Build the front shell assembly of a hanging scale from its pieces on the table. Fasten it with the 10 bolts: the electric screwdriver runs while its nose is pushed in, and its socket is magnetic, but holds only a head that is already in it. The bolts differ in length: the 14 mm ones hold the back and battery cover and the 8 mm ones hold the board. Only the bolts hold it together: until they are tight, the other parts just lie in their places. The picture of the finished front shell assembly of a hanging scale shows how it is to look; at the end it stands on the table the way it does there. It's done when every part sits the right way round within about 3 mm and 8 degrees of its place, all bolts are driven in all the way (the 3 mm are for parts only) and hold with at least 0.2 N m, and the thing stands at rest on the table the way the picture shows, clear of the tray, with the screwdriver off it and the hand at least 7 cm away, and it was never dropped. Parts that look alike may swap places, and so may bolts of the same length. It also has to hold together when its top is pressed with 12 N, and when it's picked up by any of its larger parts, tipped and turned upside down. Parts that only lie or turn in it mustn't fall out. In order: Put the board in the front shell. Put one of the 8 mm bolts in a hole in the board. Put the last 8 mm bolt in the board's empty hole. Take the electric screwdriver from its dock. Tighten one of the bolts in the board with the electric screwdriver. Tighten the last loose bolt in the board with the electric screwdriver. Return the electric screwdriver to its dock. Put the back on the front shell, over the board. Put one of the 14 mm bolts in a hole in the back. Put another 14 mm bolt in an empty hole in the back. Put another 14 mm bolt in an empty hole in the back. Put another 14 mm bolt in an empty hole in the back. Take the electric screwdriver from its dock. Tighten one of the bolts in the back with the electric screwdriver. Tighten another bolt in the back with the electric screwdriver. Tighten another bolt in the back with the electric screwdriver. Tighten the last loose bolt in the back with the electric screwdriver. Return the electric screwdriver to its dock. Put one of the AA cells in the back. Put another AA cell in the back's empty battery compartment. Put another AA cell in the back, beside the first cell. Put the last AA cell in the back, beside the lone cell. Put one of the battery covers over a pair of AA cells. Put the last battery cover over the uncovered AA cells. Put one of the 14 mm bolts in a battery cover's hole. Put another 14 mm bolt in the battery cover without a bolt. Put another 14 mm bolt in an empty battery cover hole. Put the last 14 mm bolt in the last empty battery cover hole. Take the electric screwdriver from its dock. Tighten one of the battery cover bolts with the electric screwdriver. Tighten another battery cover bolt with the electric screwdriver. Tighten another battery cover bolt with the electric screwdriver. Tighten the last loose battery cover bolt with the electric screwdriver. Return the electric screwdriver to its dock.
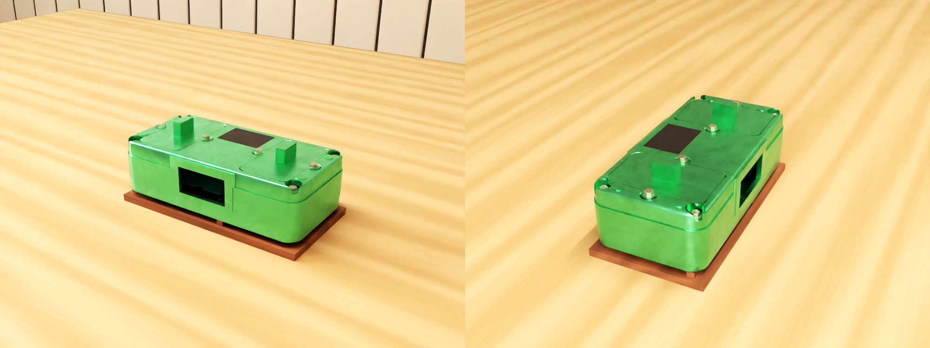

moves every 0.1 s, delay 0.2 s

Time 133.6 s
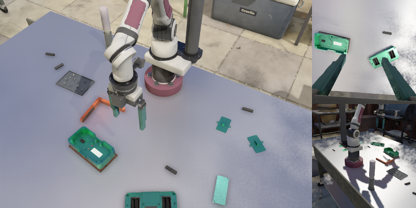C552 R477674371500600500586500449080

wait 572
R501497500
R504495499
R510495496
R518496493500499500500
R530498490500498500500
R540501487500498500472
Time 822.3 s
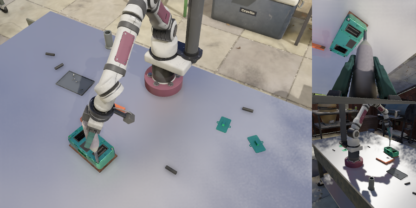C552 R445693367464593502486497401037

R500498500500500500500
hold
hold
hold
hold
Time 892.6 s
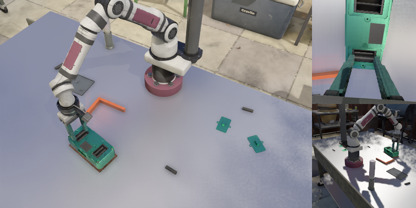C552 R426725394500600500436500424043

hold
hold
hold
hold
hold
R500500500500500500514
R500500500500500500505
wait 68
R500497500
R501494500
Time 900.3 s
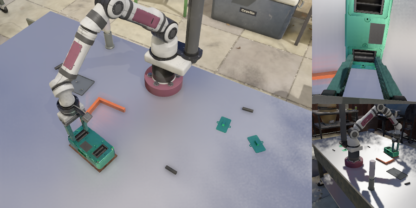C552 R426725394500600500436500424048

R502488499500499500500
R504482498500498501500
R512481493500492503500
R523485488500485505500
R530490487500479508500
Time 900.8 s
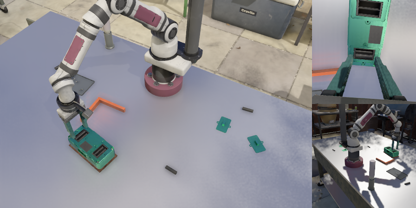C552 R429718392498600499440498420048

R532494489501475509500
R533497490502473509500
R533499491503473509500
R534500493504472509500
R534501494505472509500
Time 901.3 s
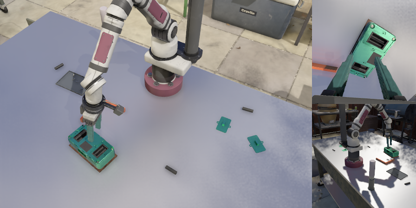C552 R446715386481598497483494402048

R534501495506473509500
R535501497508473508506
R535501498509473507500
R535501499509473507500
R536501501510473506500
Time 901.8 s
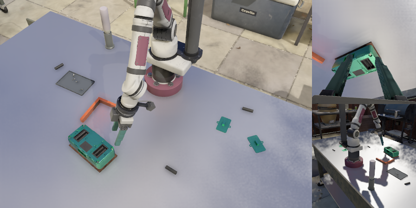C552 R465715384466594495534508406054

R535502502511473506500
R535502502511474506500
R535502503512474505500
R535502503513474504500
R535502503514474504500
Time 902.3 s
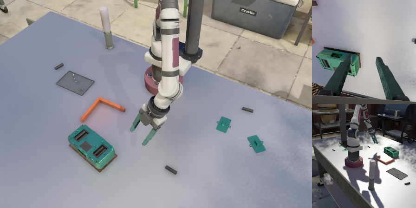C552 R484715385457590494572530438054

R535502505514474504500
R536502506514474503500
R535501506515475502500
R535501507515475502500
R535502508515475501500
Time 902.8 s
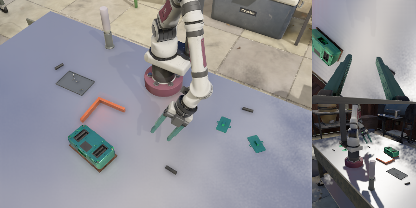C552 R503716387452588494588547489054

R535502508515475501500
R535501508515475500500
R535501509516475500500
R534501510516475499500
R534501510516475498500
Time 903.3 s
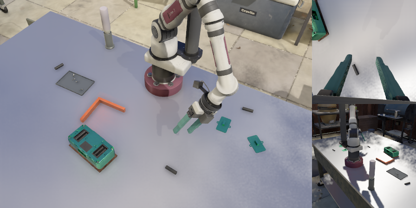C552 R522716392452587495578546543054

R534501510515475498500
R534501512515475497500
R534501513515474496500
R534500513515474496500
R534501513515475495500
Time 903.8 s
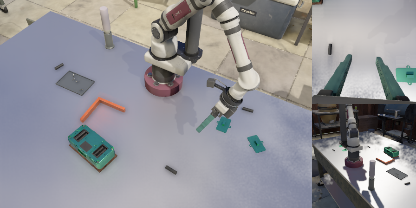C552 R541716398456590497547526584054

R533501514514475494500
R533501514514474494500
R532501515513474493500
R531501516512474492500
R531501517512474491500
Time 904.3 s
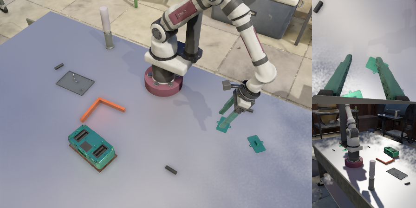C552 R558717406464593501502500600054

R531501517512474490500
R530501517511474489500
R530501518509474489500
R530502520509474488500
R528503521508474488500
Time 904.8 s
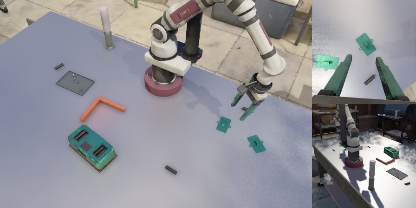C552 R574717415479598505453486587054

R526504521507474487500
R525506522506475486500
R524508522505476486500
R519510520504481489500
R514512516502486491500
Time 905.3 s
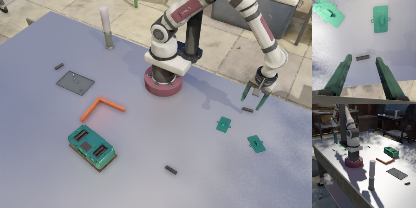C552 R588720427497599510415492553054

R509514511502491494500
R506514507501495496500
R503513504501497497500
R501511502
R500506500
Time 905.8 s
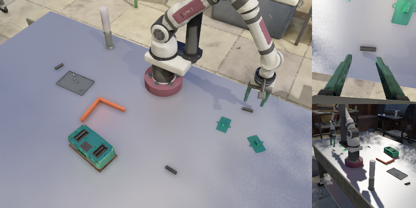C552 R593727433505599513407500538054

R500502500
hold
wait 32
R499501500
R497505500
R495509499
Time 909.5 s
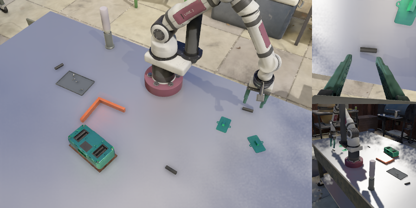C552 R593729433505599513407500538054

R494511498
R494510498
R496508499
R498507500
R499507500
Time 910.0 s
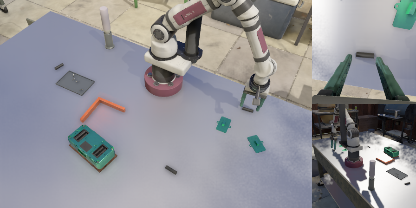C552 R590734432505599513407500538054

R499506500
hold
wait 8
R500500500500500500494
hold
hold
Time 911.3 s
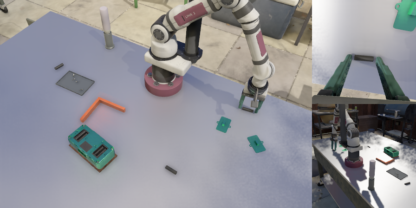C552 R589736432505599513407500538054

R500500500500500500494
hold
R500500500500500500494
hold
hold
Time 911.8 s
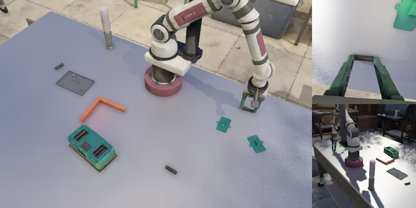C552 R590736432505599513407500538043

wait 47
R500497500
R500494500
R500487499500502501500
R500481497500504501500
R498475491502510502500
R495472485504518504500
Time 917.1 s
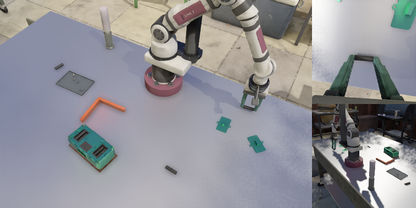C552 R590731432505599513409500540043

R492474480505524506500
R489479477505527508500
R485483474504528508500
R483486473503528508500
R480489474503528509500
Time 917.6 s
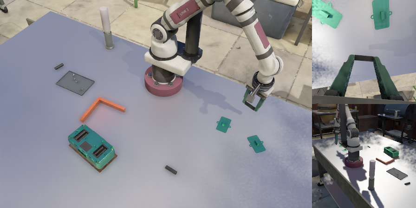C552 R585718421502598519435487575043

R478492474503529509500
R477493475503529509500
R476494475502528509500
R475494476501528510500
R474494477501528510500
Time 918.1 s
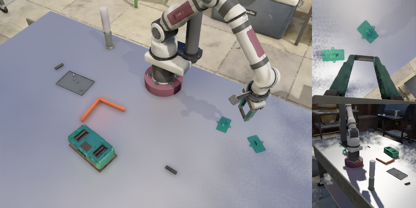C552 R573713407499597525485476596043

R473495479501528510500
R472497480500528510500
R472497480500529510500
R471497480500529510500
R470498481499528510500
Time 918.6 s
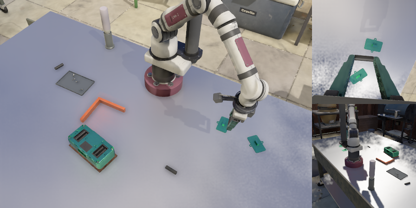C552 R558710395496596528541476588043

R470498482499527510500
R469498483499528510500
R469498483498528510500
R469498484498528510500
R469499484498528509500
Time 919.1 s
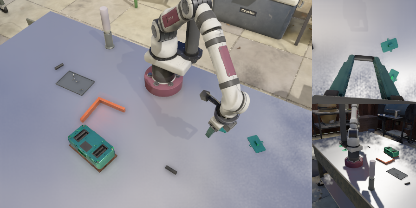C552 R542709385495596529583488554043

R468499485497528509500
R468499487497528509500
R468499488497528509500
R468499488497528509500
R467499488497527509500
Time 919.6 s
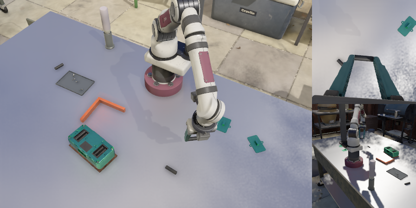C552 R524708378494596528600505504043

R466499489496528508500
R466499490496528508500
R467499491496528508500
R467499492496528508500
R467499493495528507500
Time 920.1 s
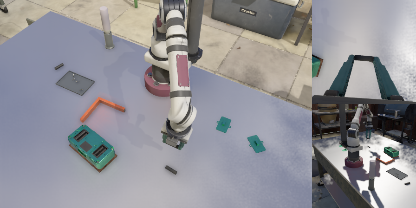C552 R506708372494597525586517452043

R467500494495528506500
R466500495495528506500
R466500496495529506500
R466500497495529505500
R466501498495529505500
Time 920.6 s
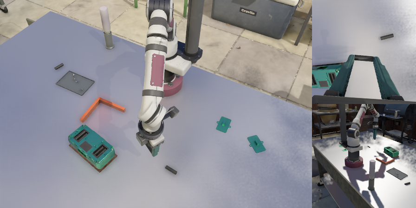C552 R488707369496598519546519413043

R466502499495529505500
R465502501495528504500
R465502503494528503500
R466503504494529503500
R467504505494529502500
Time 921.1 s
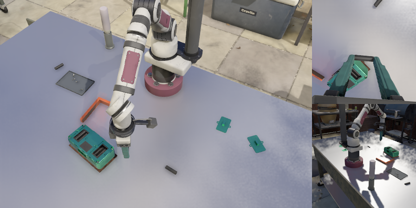C552 R469708369498599511493511401043

R469507507495528501500
R470509509495527501500
R474512510496522501500
R480515509497516500500
R487517507498511500500
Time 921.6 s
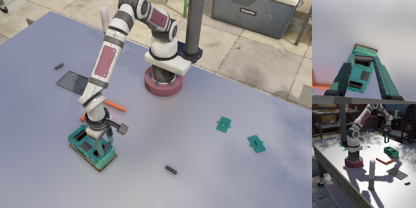C552 R452713373500600502445502417043

R493516505498506500500
R497514503499502500500
R499513502
R500508500
hold
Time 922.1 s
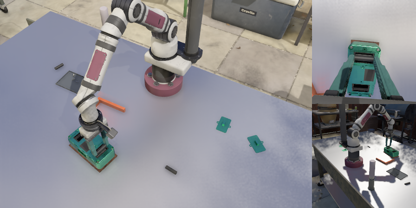C552 R448721375501600500436501423043

R500500500
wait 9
R500502500
R500503500
R500503500
R500503500
